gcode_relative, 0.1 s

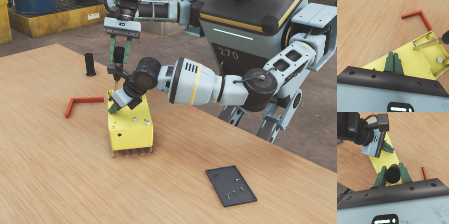R 574 -150 270, 38 17 -91, 68 -72 15, 33. L 641 -108 126, 18 -63 -75, -97 -26 -1, 2. Base. Camera 1160 668 656, -61 -61 -51, -71 70 0

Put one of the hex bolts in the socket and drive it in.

T1 G91 G1 X0.0 Y0.0 Z0.0 A0.0 B0.0 C0.0 S0.0
T2 G91 G1 X0.0 Y0.0 Z0.0 A0.0 B0.0 C0.0 S6.1
